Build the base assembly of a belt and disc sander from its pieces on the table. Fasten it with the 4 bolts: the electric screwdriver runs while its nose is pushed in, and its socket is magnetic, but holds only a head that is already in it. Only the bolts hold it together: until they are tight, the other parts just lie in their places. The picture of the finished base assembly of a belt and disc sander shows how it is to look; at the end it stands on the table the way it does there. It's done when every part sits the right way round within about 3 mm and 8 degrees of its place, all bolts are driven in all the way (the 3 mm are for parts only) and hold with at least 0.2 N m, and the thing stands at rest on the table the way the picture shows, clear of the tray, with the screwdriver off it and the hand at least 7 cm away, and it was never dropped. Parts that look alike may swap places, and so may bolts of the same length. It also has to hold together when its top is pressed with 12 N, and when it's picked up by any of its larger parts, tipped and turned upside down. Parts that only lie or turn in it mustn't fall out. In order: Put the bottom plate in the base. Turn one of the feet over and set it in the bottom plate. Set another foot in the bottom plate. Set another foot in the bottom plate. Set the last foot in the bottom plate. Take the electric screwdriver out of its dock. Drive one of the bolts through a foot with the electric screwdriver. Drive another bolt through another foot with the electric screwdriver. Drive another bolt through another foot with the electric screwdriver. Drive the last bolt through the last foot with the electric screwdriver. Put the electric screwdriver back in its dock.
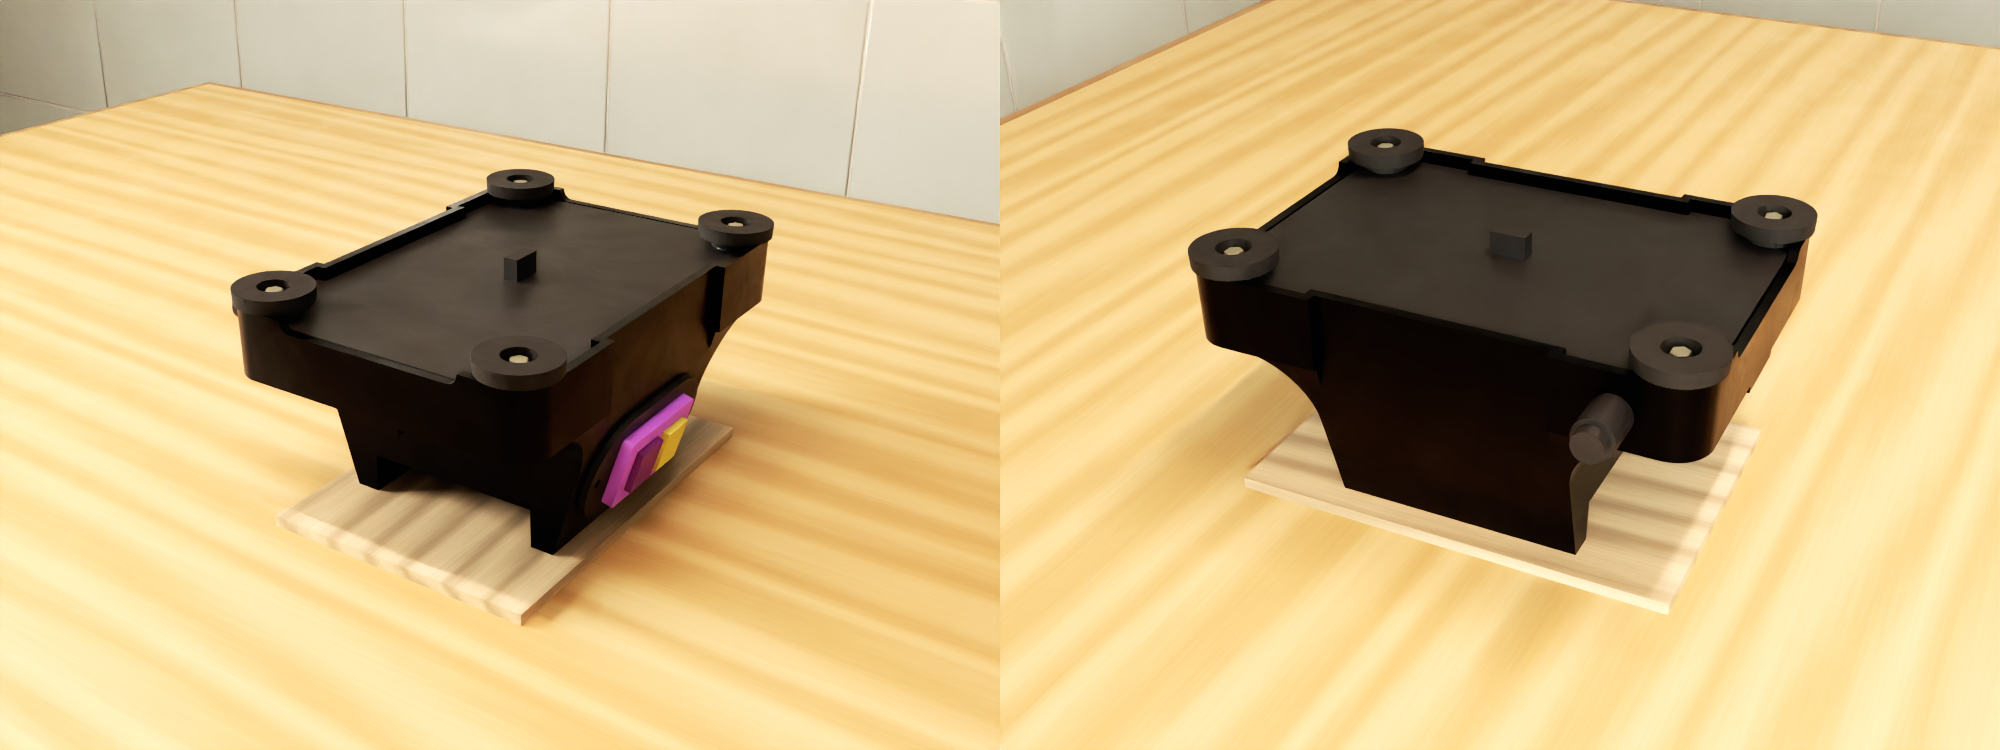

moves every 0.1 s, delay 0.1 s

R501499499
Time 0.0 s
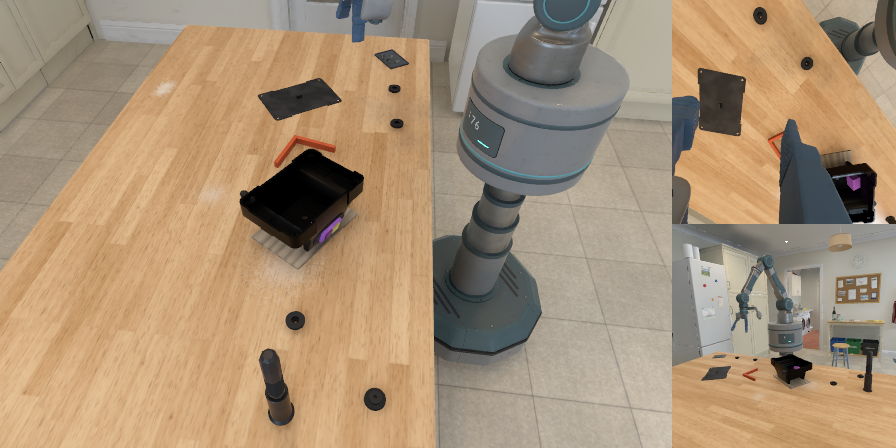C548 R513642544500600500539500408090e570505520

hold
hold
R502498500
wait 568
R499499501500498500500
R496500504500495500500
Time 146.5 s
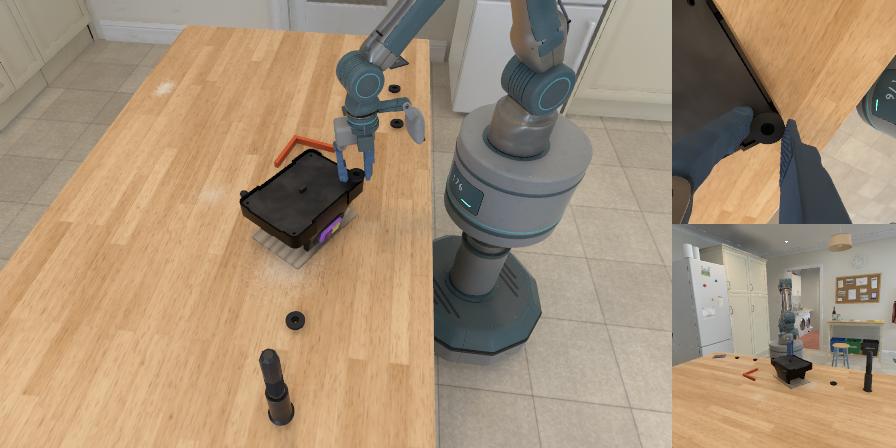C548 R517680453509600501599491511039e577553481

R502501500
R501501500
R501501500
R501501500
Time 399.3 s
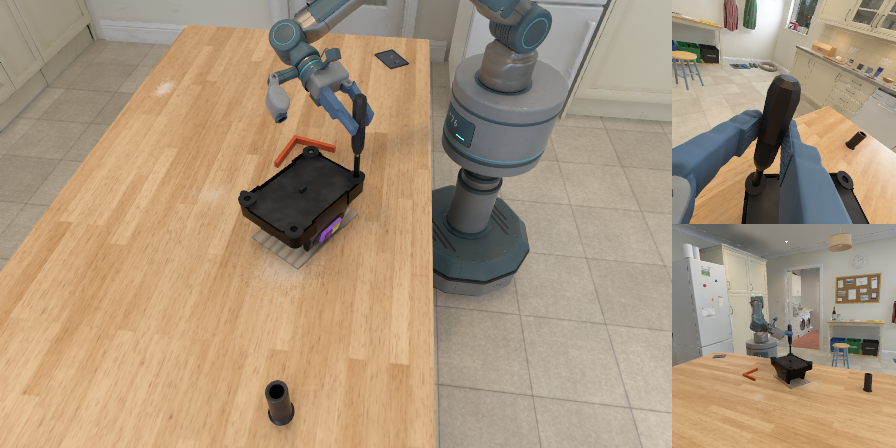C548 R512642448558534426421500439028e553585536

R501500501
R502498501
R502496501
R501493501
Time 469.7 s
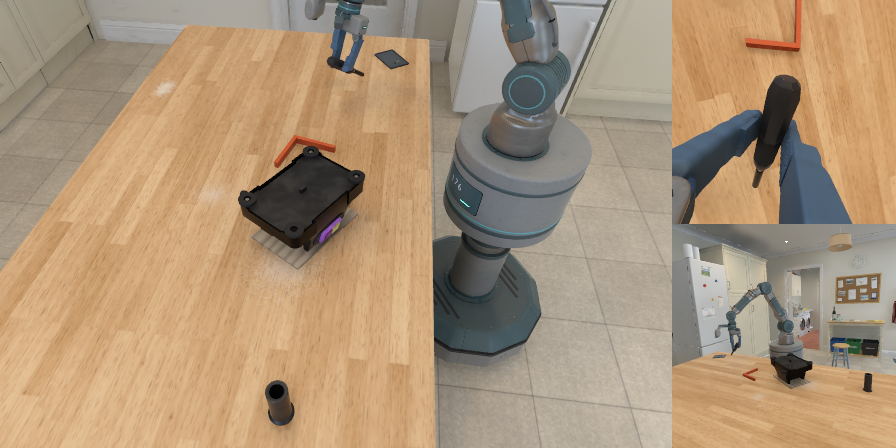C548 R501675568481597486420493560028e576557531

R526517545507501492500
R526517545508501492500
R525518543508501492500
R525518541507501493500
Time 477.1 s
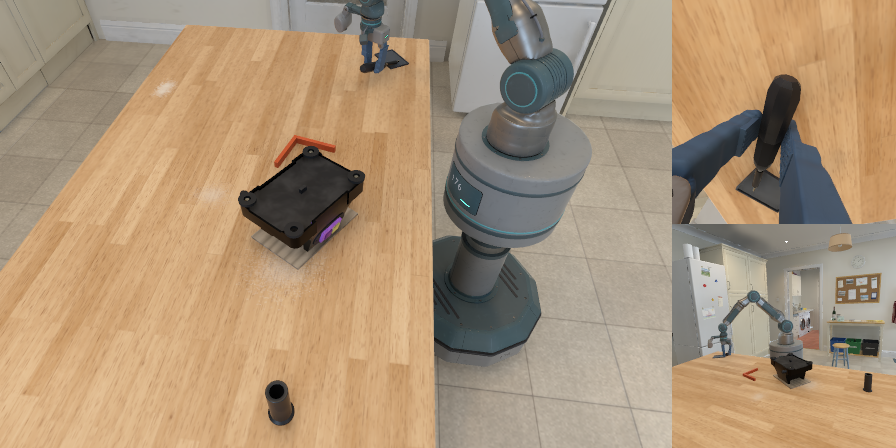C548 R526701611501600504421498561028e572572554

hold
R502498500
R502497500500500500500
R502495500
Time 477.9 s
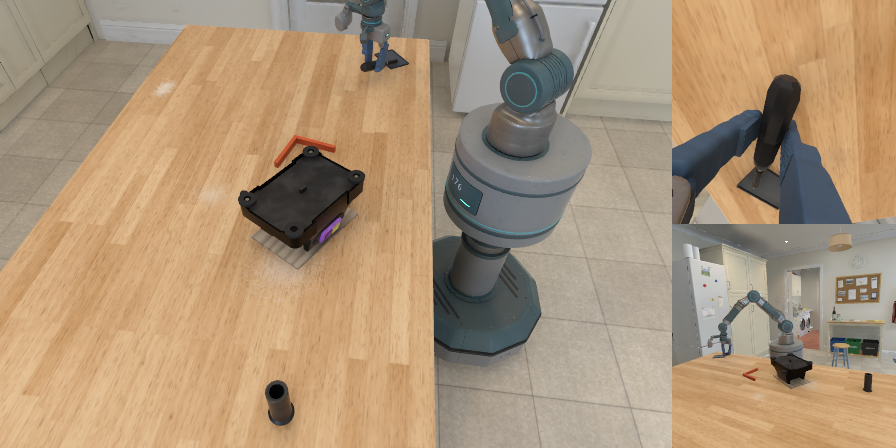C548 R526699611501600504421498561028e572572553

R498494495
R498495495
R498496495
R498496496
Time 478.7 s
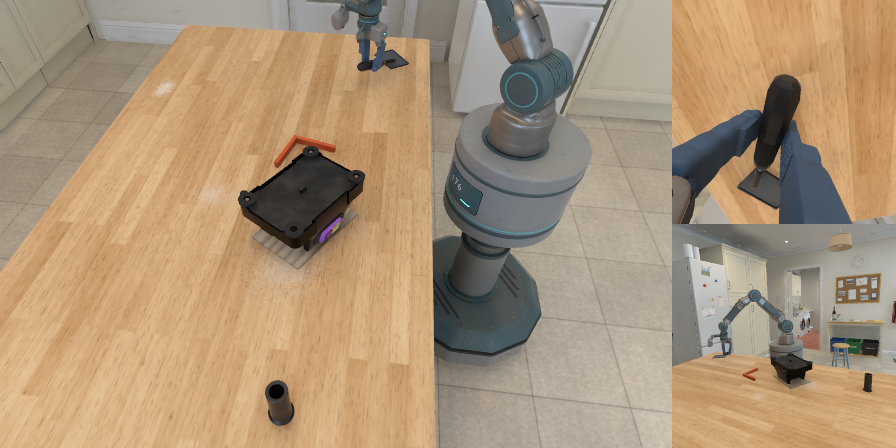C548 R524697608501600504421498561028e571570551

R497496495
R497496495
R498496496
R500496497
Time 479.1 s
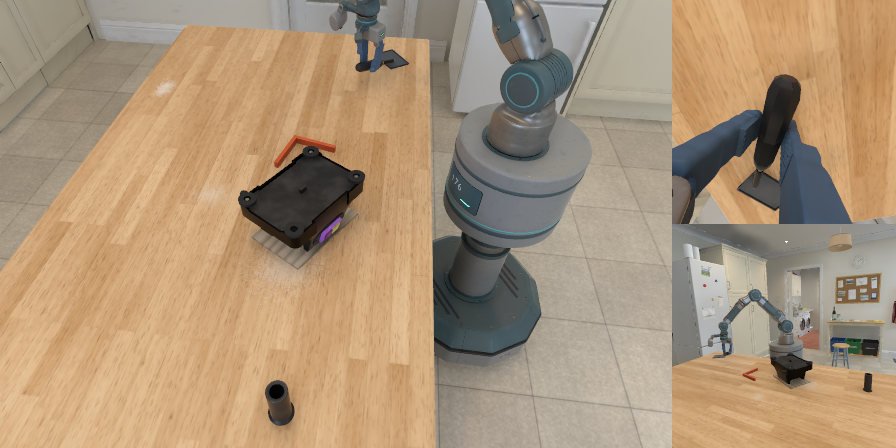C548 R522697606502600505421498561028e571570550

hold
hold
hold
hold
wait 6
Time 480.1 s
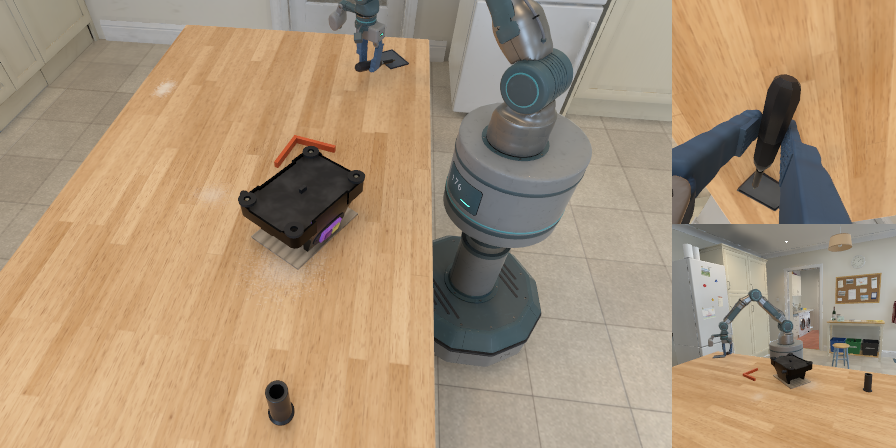C548 R522696605501600504421498561028e571570549

hold
hold
hold
hold
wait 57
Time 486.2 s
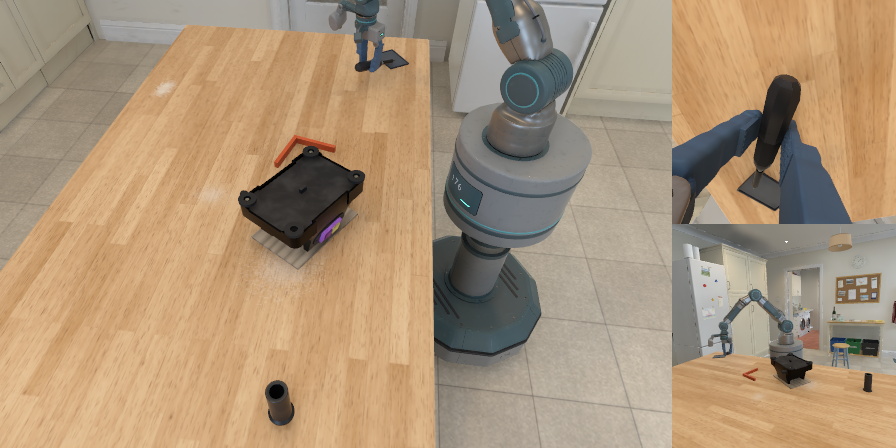C548 R522696605501600504421498561028e571570549

hold
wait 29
R501495500
R501490499
R498483492499499501500
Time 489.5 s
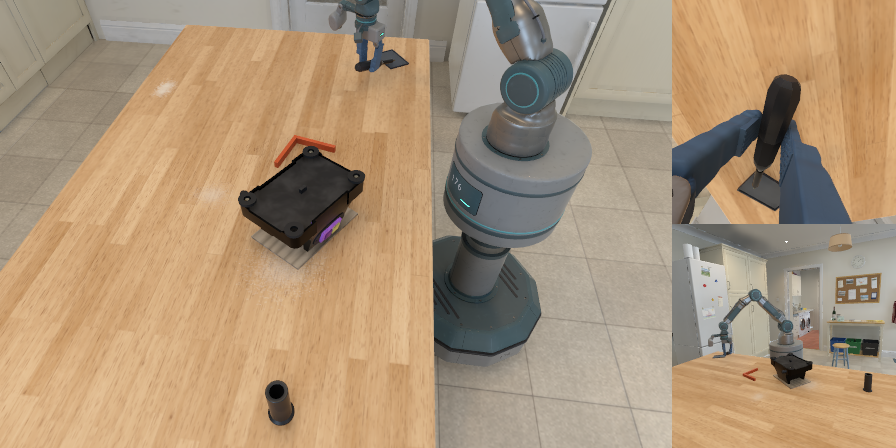C548 R522695605501600504421498561028e571569549

R494476481498499502500
R489473469496498503500
R485473459494498505500
R483475454493498506500
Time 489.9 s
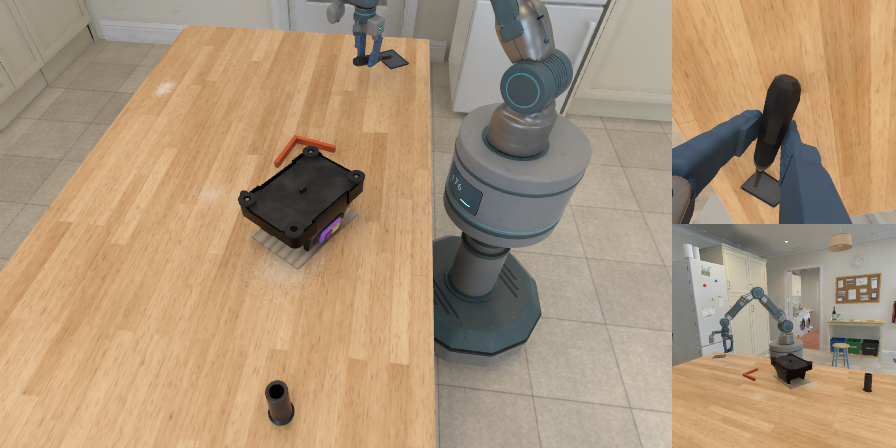C548 R518686595497600500420498559028e574562541

R483476451493497506500
R483478450493497506500
R483478450493497506500
R483479450492497506500
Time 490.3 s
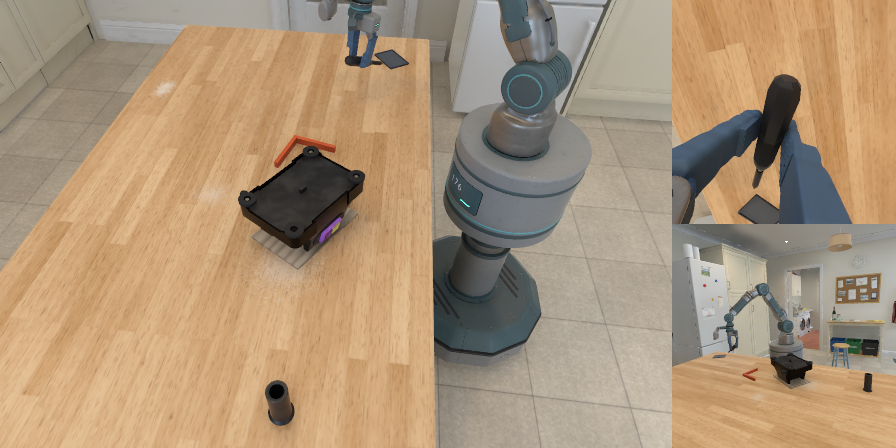C548 R510677574488599490418496557028e578556531

R484479449492497505500
R485479449492497505500
R485478449492497506500
R485477450492497506500
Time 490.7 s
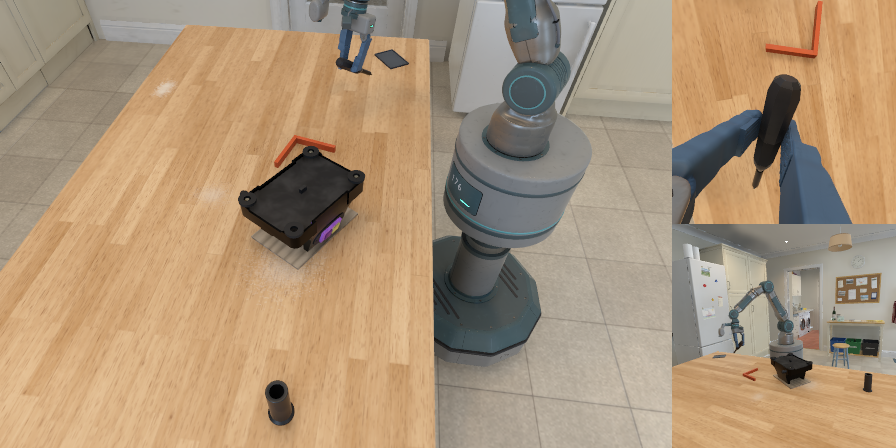C548 R503668553481596479416495554028e581552522

R486477450491497505500
R486477449491497505500
R487477449492497506500
R488477449492497506500
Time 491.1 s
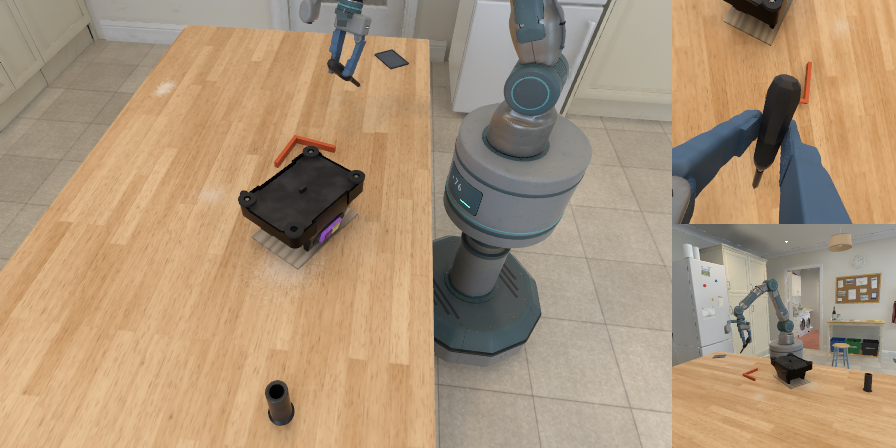C548 R496659531475591467414495551028e585549515

R488477449491497505500
R488477449491497504500
R488476449491497505500
R489476449491498505500
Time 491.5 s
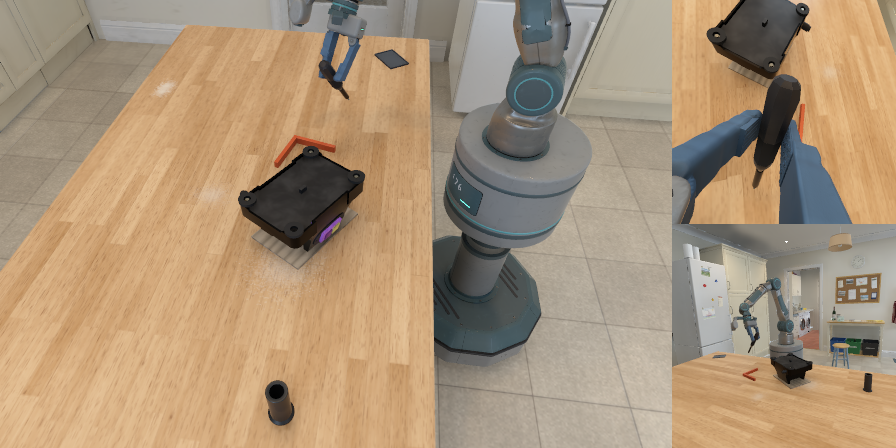C548 R491650509471585455412494548028e588547509

R490477449491498505500
R490478449491497505500
R490478448491497505500
R490479448491497504500
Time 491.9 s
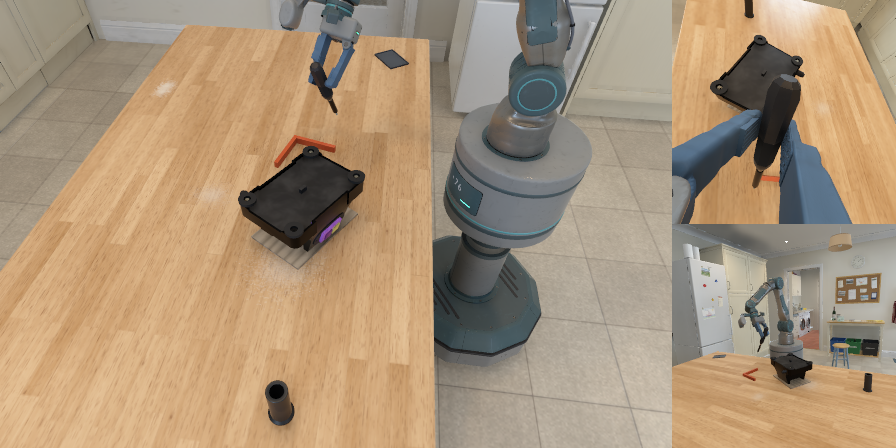C548 R486641487467576444411494545028e589546504

R491480447490497504500
R491481447490497504500
R491482447490498504500
R492483446490498504500
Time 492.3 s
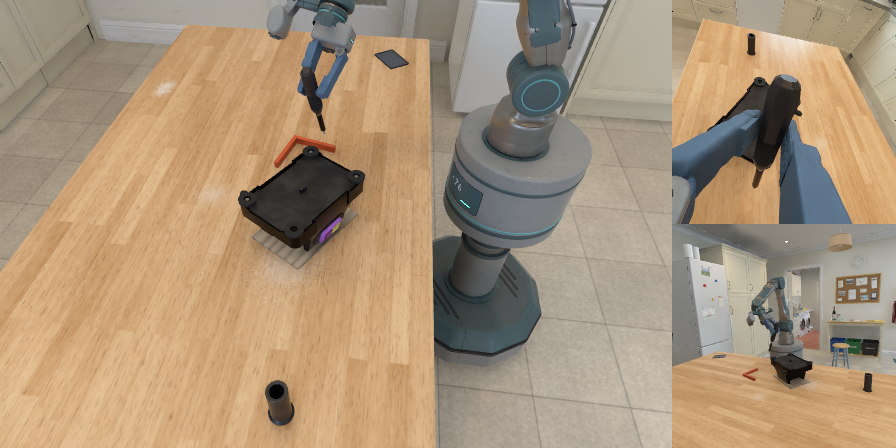C548 R482634464465566433409495542028e588546500

R493485446490498504500
R493486446490498503500
R493487446490497503500
R494490445489497503500
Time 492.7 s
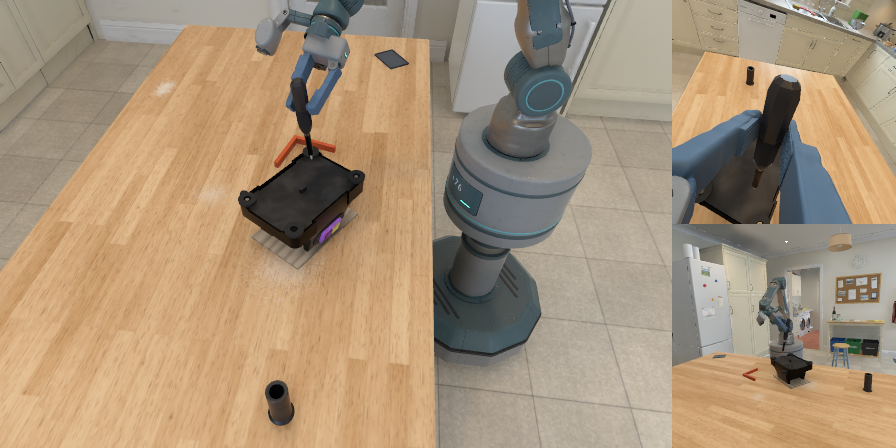C548 R478628440464554423408496540028e584548495

R494492445489498503500
R495496447490499503500
R495502452491499502500
R497509464492499501500
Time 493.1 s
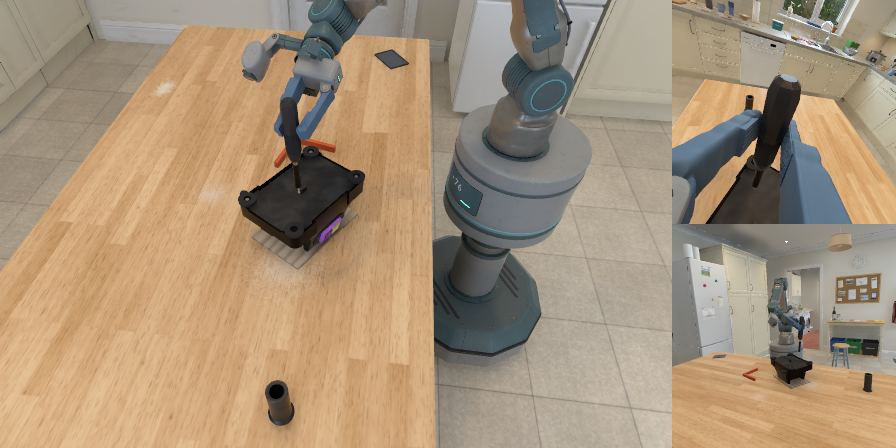C548 R475626417465540416407498538028e577551488

R499515480
R500514493
R501509499499500500500
R501505501
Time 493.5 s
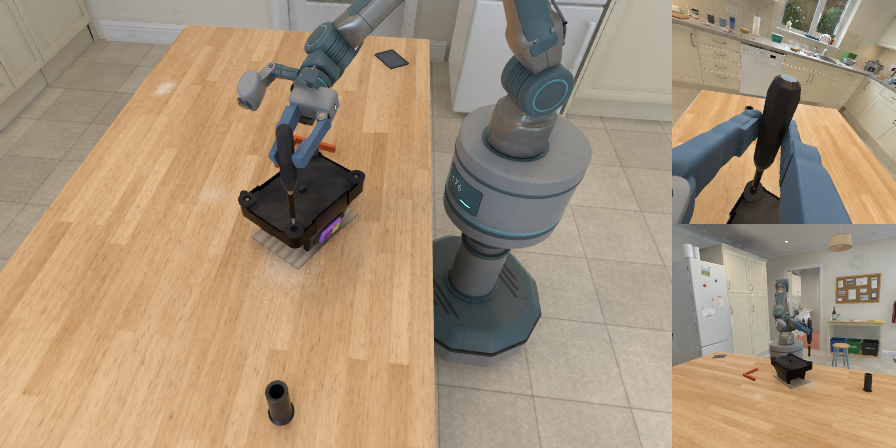C548 R474632409465535413407500537028e572554486

R501501501
hold
hold
hold
hold
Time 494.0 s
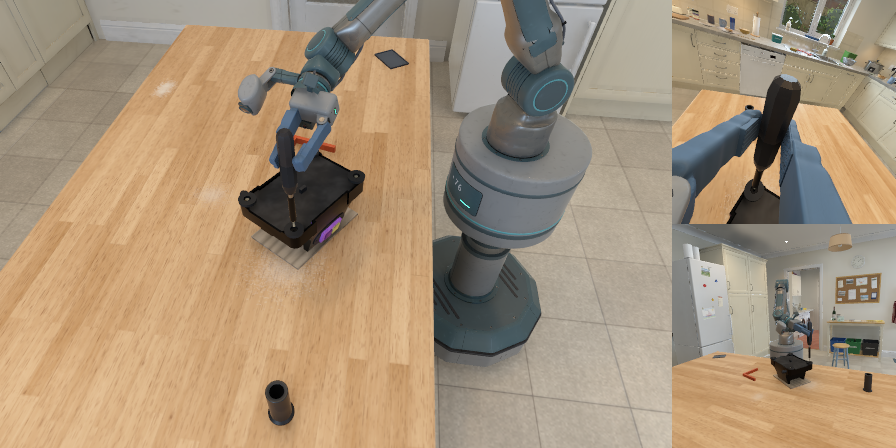C548 R474633409465535413407500537028e571554486

hold
hold
hold
hold
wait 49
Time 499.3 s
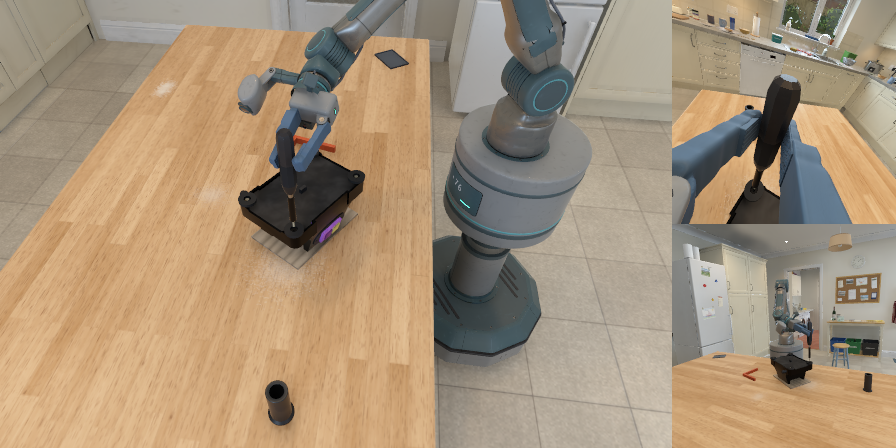C548 R474633409465535413407500537028e571554486

hold
hold
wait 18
R501500500
R501502500
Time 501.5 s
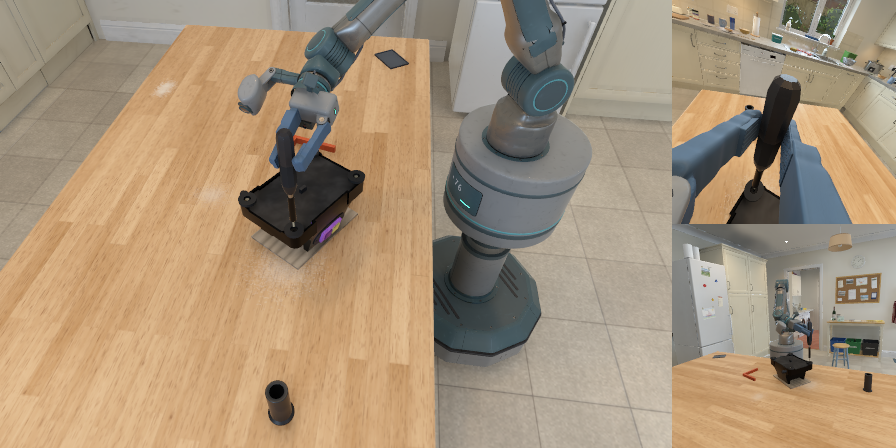C548 R474633409465535413407500537028e571554486

R501503500
R501503501
R501504501
R501503500
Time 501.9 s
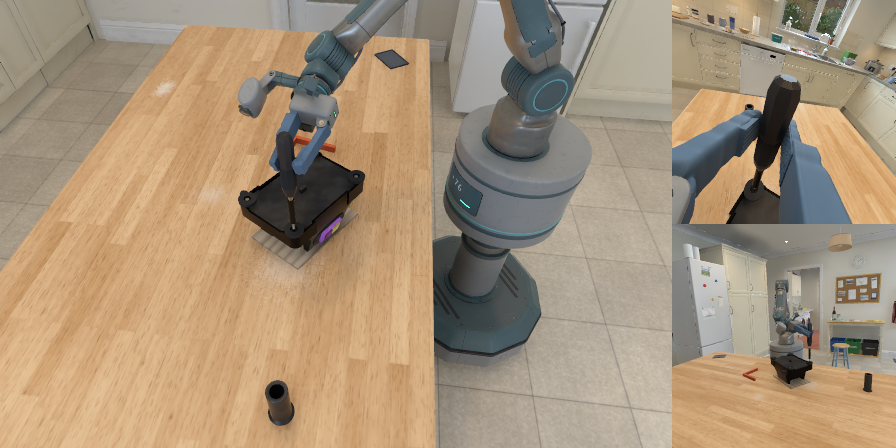C548 R474635409465535413407500537028e570555485

R502502500
R502501500
R501501501
R501501500
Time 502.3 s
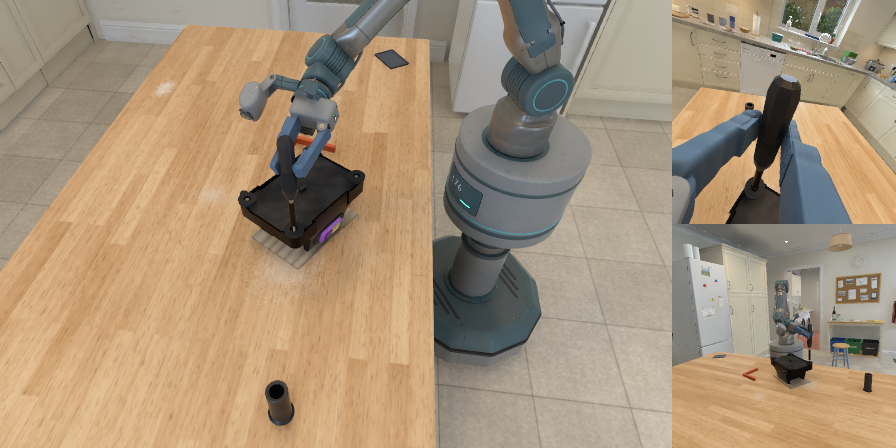C548 R474637409465535413407500537028e569556485

R501500500
R502500500
R502500501
R501501501
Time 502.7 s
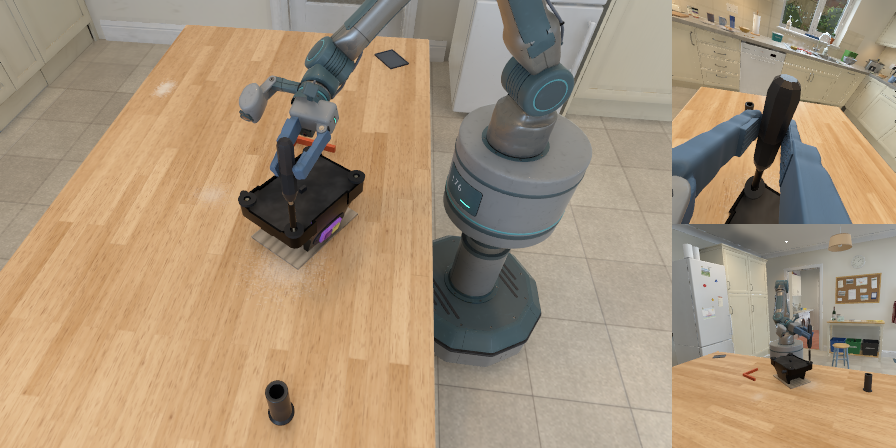C548 R474638409465535413407500537028e569556485

R501501500
R501501500
R502501500
R502501501
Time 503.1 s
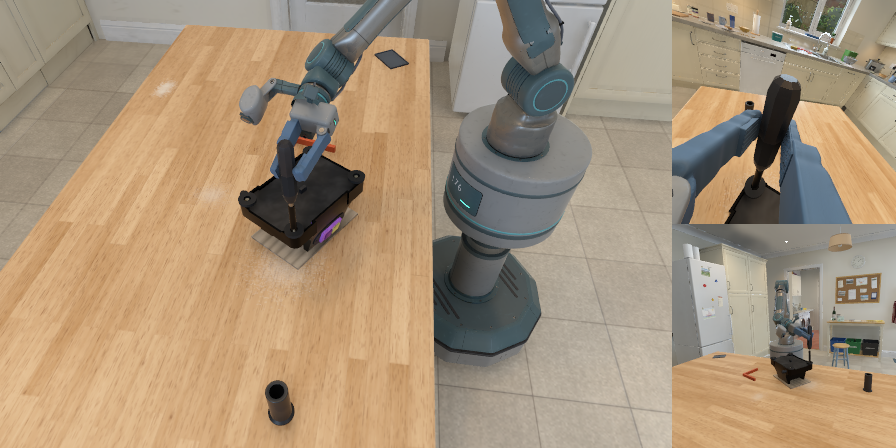C548 R474639409465535413407500537028e568556485

R501501501
hold
R501500500
hold
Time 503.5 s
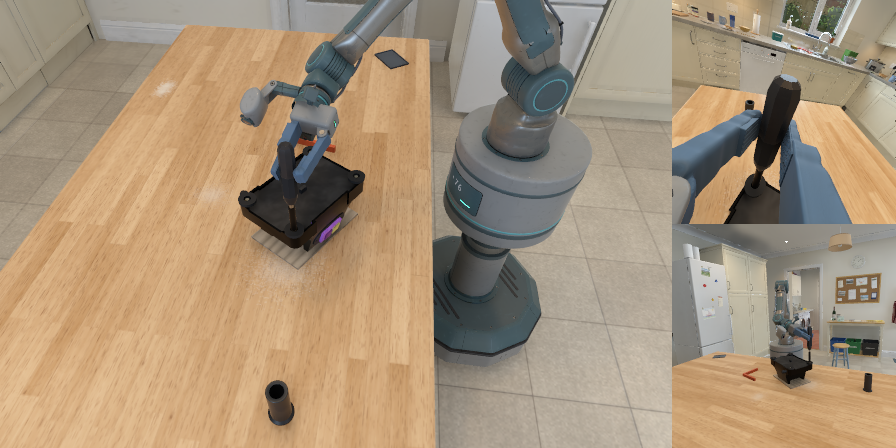C548 R474640409465535413407500537028e567557485

hold
hold
R501498500
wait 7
R501499501
R501500501
R501501500
R501502500
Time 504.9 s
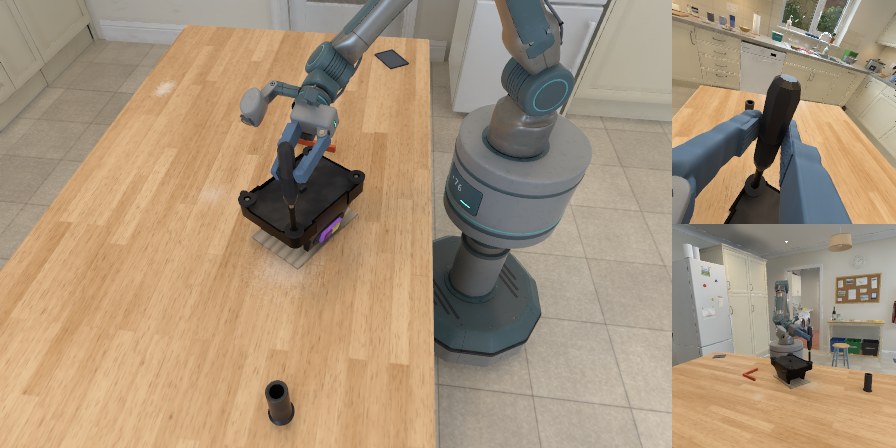C548 R474640409465535413407500537028e567557485

hold
R501502500
hold
hold
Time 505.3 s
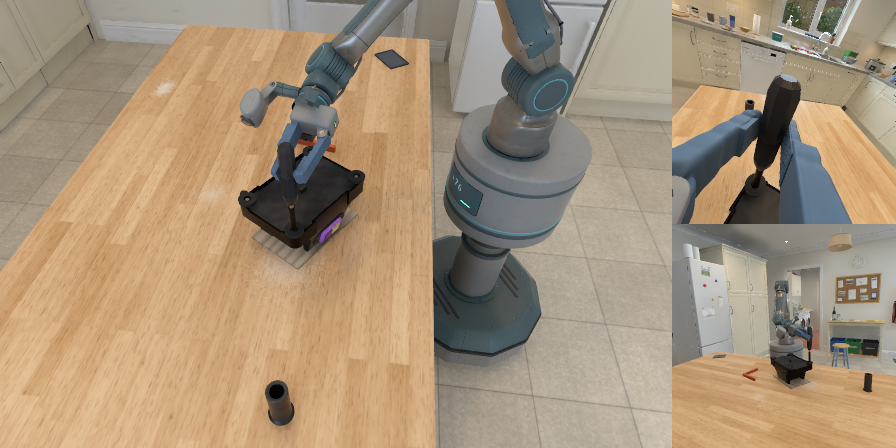C548 R474640409465535413407500537028e567557485

hold
R501502500
hold
hold
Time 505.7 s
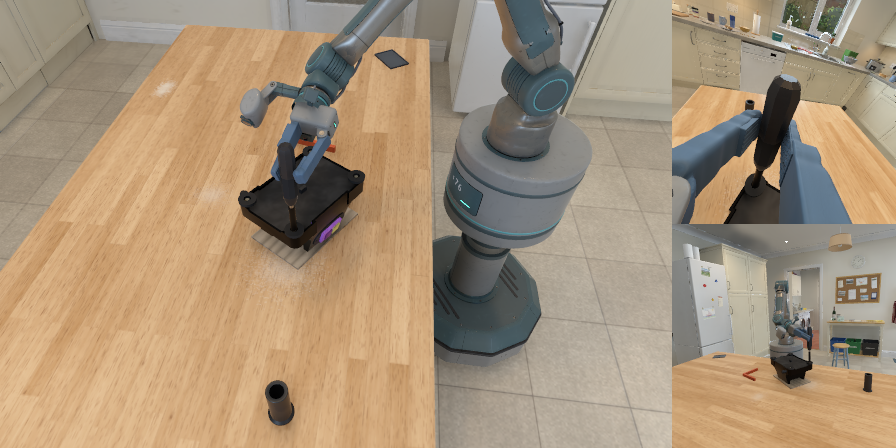C548 R474641409465535413407500537028e567557485

hold
R501502500
hold
hold
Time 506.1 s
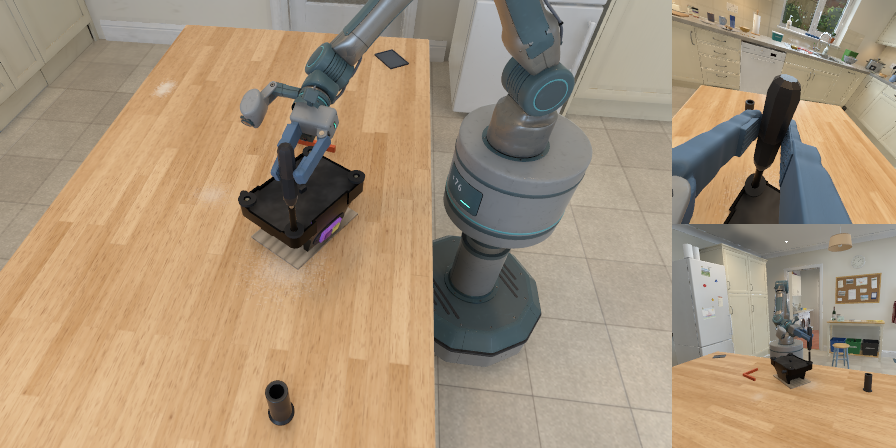C548 R474641409465535413407500537028e567557485

R501502500
hold
R501502500
hold
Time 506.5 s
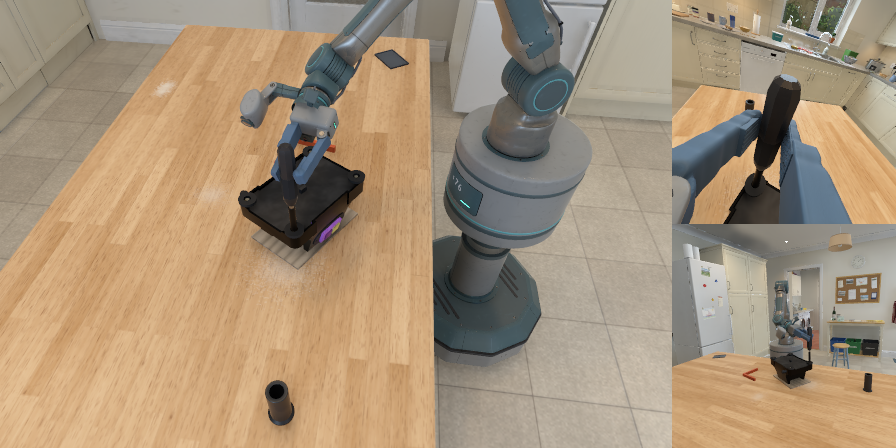C548 R474641409465535413407501537028e567557484

R502502500
hold
R501502500
hold
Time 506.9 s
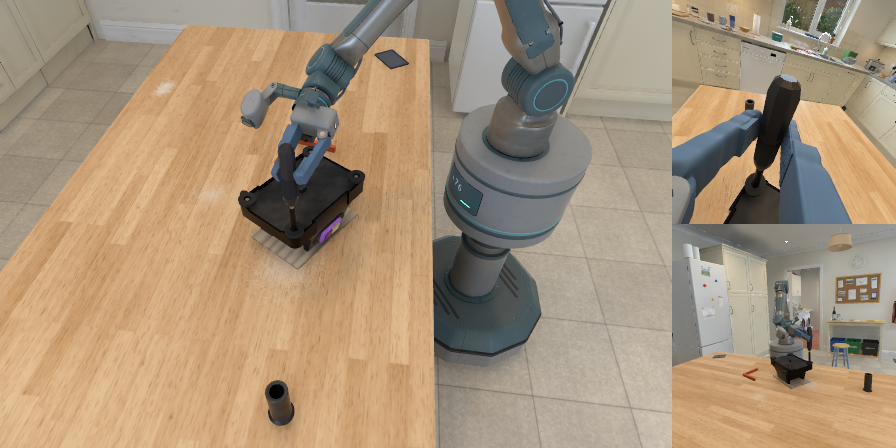C548 R474641409465535413407500537028e567557484

R501503500
hold
hold
hold
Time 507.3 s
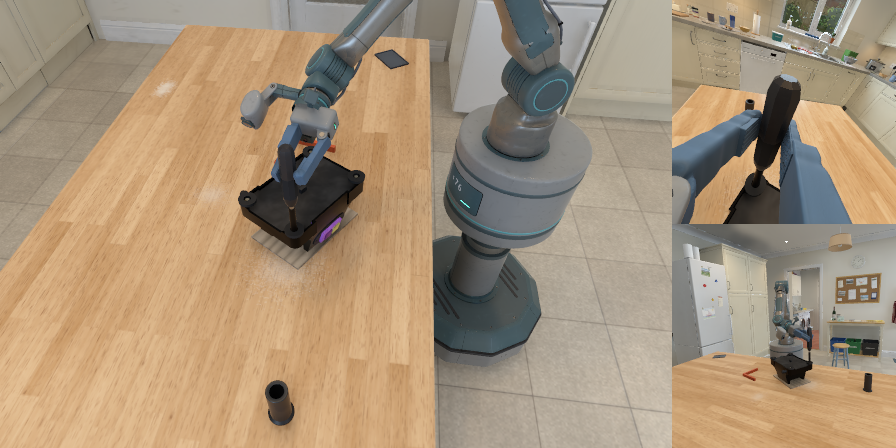C548 R474641409465535413407500537028e566557484

hold
R501502500
hold
R501502500
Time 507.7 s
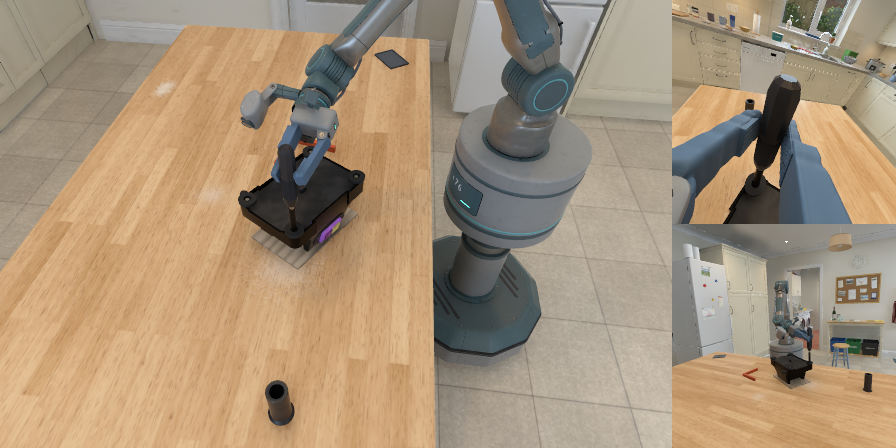C548 R474642409465535413407500537028e566557484

hold
R501502500
hold
R501503500
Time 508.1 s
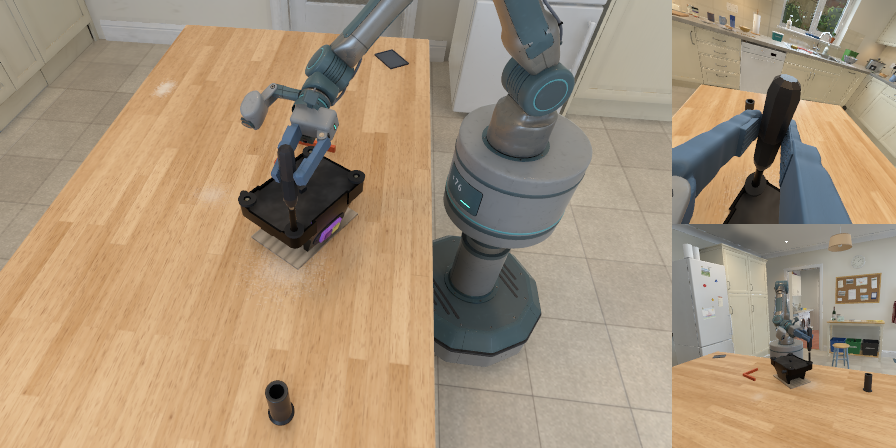C548 R474642409465535413407501537028e566557484

hold
hold
hold
hold
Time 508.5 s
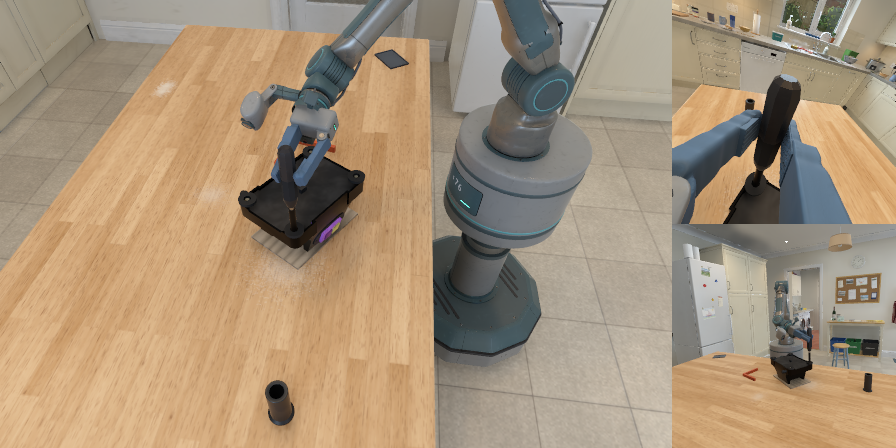C548 R474642409465535413407501537028e566557484

hold
R502502500
hold
R501503499
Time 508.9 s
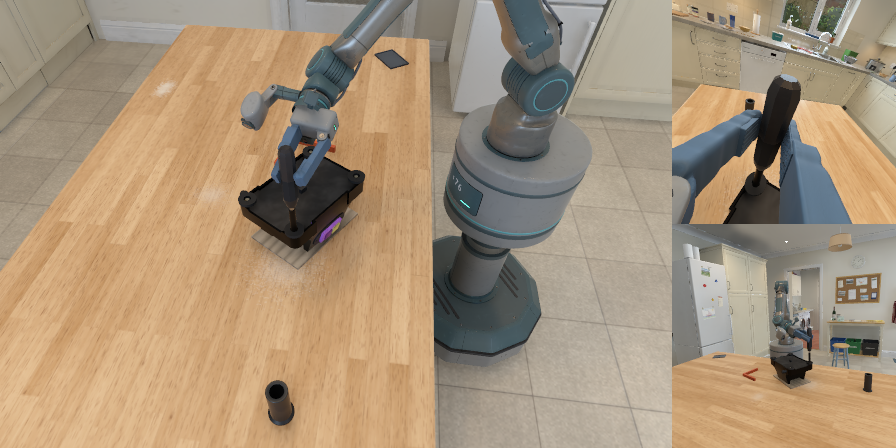C548 R474642409465534413407500537028e566557484

hold
R501502500
R501502500
hold
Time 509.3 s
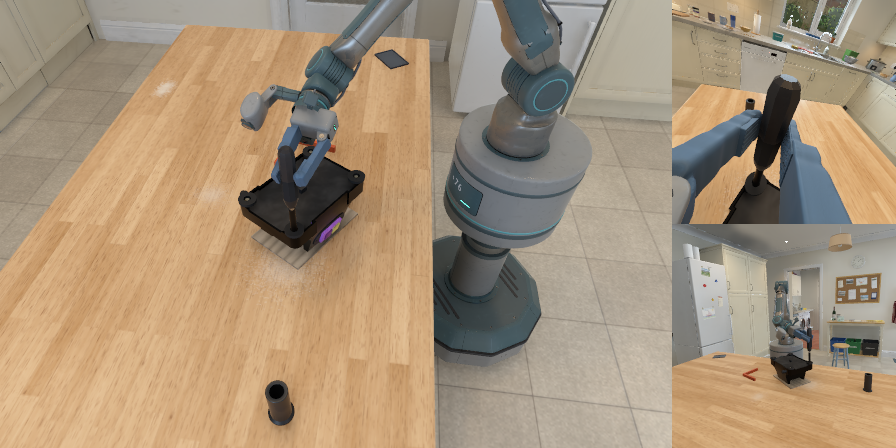C548 R474642409465535413407500537028e566558484

hold
hold
hold
hold
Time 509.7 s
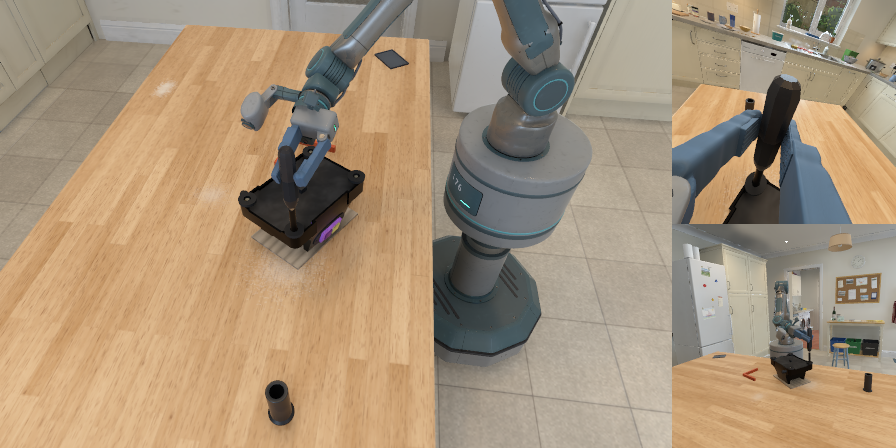C548 R474642409465535413407500537028e566558484

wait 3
R501501500
R501499500
R501497500
R501495500
R501491500
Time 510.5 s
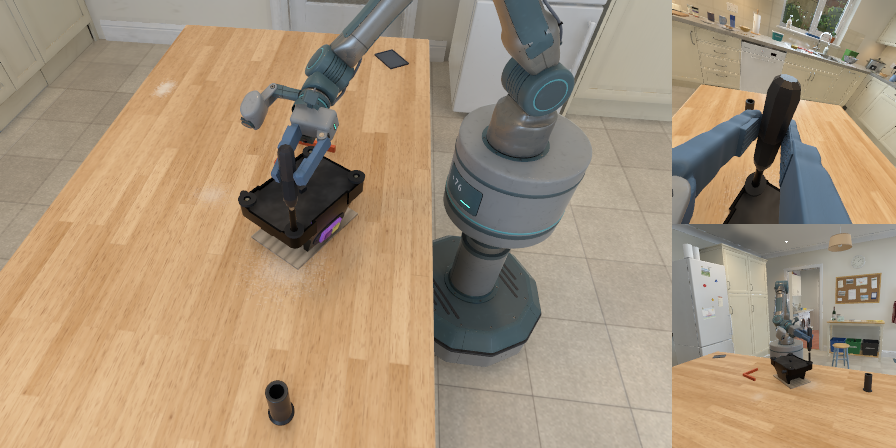C548 R474642409465535413407500537028e567557484

R502485500
R502480500
R502480500
R500481500
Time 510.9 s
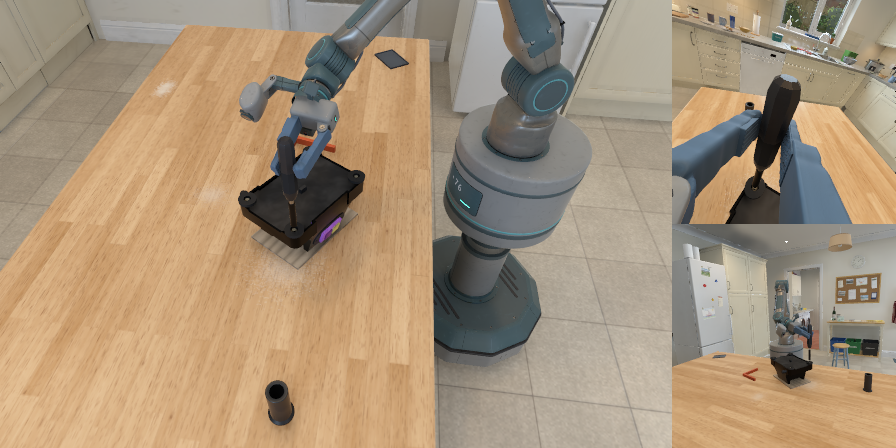C548 R475635409465535413407500537028e570555485

R501484501
R501489501
hold
hold
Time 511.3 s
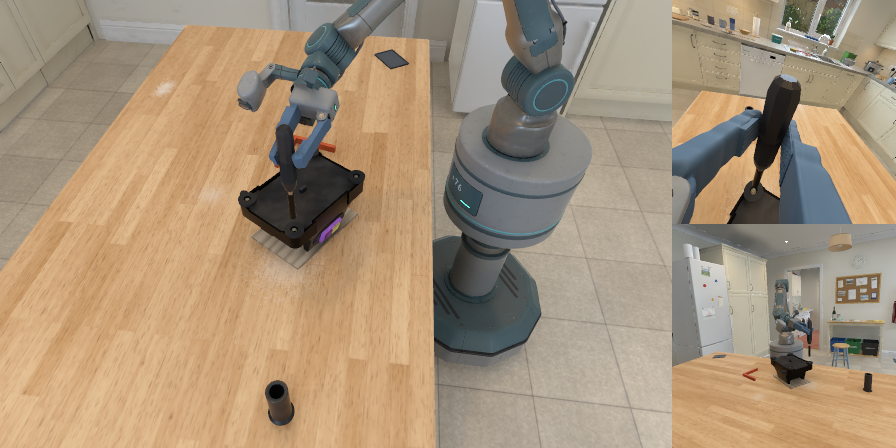C548 R474631409465535413407500537028e572554486

hold
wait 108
R501497500
R501494500
R501489497
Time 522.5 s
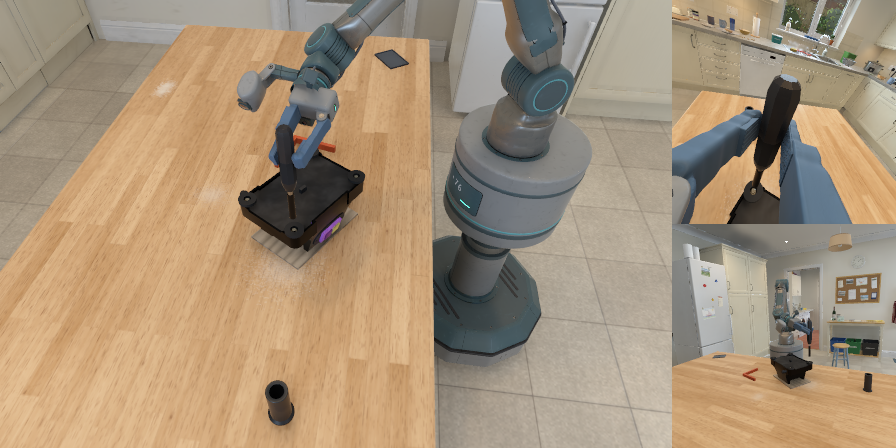C548 R474631409465535413407500537028e572554486

R500485487500499500500
R499484475500498500500
R497490462500498500500
R497498453500497500500
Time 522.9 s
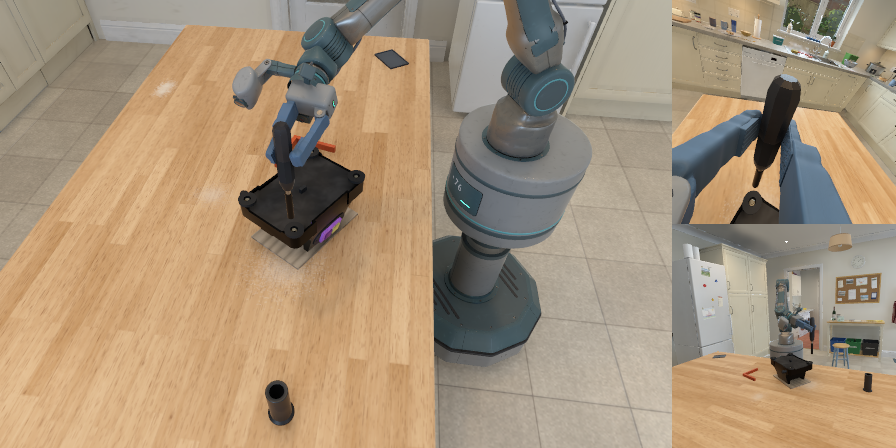C548 R474626401467535412406500535028e572554482

R497503449500497500500
R498505450500497500500
R499506450500497500500
R500506450500498501500
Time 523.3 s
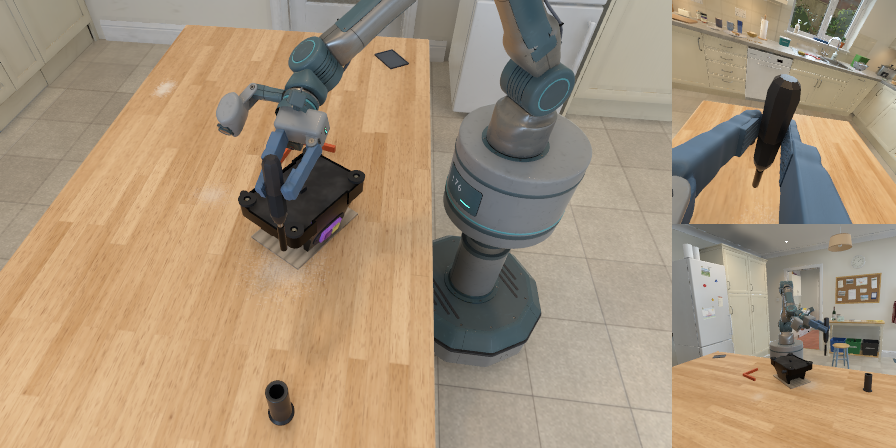C548 R472628379471536411405500531028e566561472

R500507450499498501500
R501506450499497500500
R501506451499497500500
R501506451499498500500
